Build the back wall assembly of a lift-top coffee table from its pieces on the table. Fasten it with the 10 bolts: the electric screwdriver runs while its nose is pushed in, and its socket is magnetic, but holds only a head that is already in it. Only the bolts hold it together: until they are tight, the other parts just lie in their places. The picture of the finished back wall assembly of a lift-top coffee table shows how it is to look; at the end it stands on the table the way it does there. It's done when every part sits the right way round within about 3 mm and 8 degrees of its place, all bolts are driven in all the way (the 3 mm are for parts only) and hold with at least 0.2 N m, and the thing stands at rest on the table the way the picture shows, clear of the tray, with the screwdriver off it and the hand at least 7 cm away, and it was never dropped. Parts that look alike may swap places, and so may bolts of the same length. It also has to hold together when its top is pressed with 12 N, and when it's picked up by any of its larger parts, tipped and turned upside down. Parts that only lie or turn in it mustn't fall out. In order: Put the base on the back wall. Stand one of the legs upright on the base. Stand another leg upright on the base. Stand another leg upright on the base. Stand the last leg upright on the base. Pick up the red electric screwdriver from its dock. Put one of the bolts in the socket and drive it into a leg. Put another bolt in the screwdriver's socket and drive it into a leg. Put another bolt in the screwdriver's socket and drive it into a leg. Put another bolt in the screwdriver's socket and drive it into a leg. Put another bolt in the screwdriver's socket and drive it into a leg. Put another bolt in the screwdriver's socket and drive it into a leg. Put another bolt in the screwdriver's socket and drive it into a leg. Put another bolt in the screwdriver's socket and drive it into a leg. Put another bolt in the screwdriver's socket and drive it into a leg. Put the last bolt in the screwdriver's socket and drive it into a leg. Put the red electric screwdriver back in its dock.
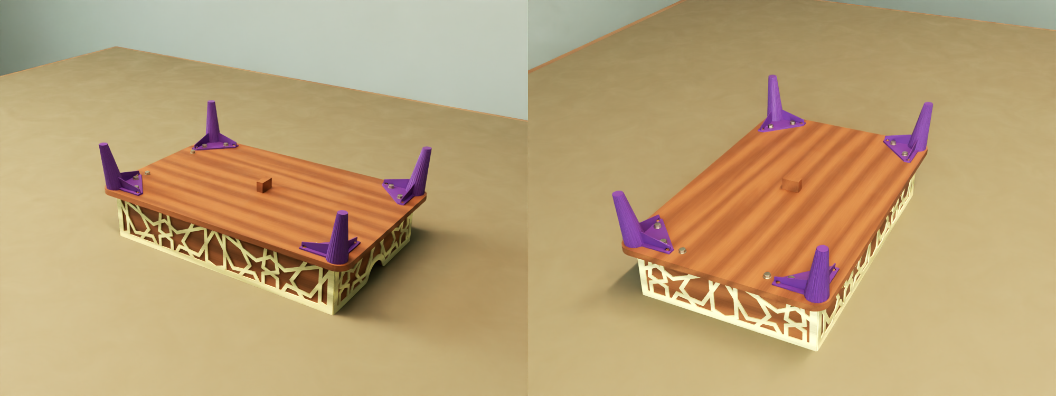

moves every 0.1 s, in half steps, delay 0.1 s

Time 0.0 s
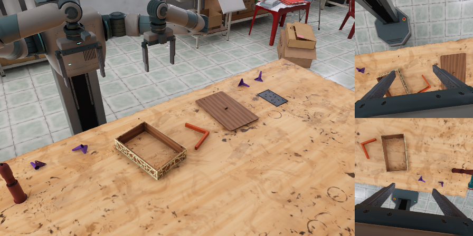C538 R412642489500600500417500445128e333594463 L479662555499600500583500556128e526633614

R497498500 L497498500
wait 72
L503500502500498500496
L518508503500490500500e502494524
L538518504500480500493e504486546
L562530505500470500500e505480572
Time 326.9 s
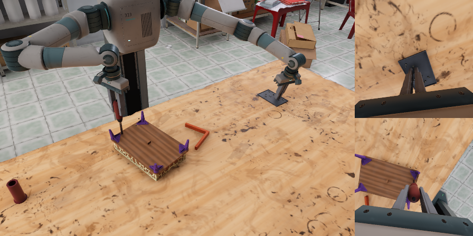C538 R436687497500600500419500559035e351619496 L643730590492597523406500466006e592647637

L499506502
L497506500
R496506502 L497498500
hold
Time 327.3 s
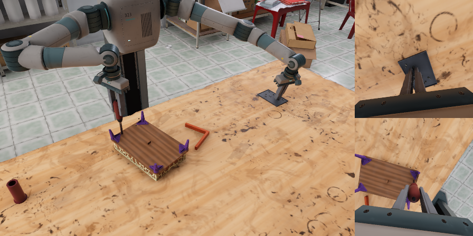C538 R436687497500600500419500559035e351619496 L643731591492597523406500466006e591648636

hold
hold
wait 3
L497498500500500500503
hold
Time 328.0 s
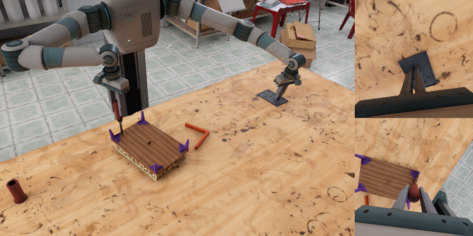C538 R436687497500600500419500559035e351619496 L643731591492597523406500466006e592648636

hold
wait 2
L497496500497500500500
hold
L499494502498500499503
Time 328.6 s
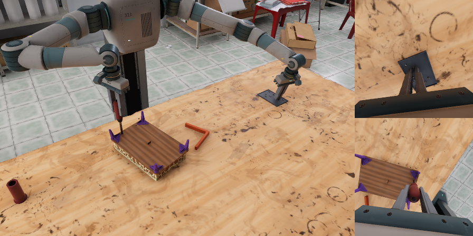C538 R436687497500600500419500559035e351619496 L643731590492597523406500466009e591648636

R498506503 L499496502500500500503
L499496502500500500496
hold
hold
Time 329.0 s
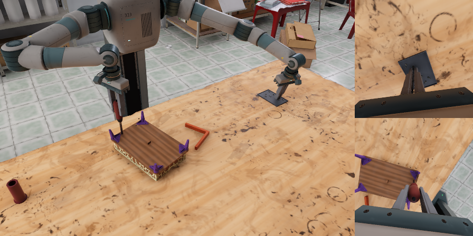C538 R436687497500600500419500559035e351619496 L643731590491597522406500466004e592648637

L498498499
L498498496498500499500
L499498494497500498500
L501498493
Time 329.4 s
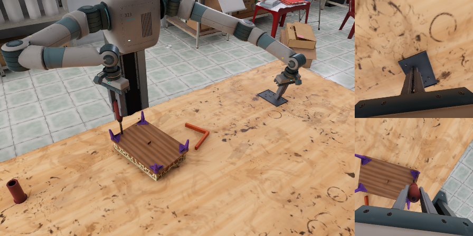C538 R436687497500600500419500559035e351619496 L643731590491597522406499466004e592648636

L501498493496500499500
L499498492496500499500
L498498493491500495500
L497500498485500493500
